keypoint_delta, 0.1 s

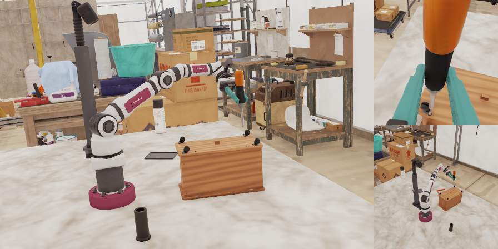R 189 287 1605, 32 43 -85, -94 2 -34, 29. Camera 608, -2 22 97, 100 8 0

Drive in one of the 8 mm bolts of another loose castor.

R500502501473500490527500509
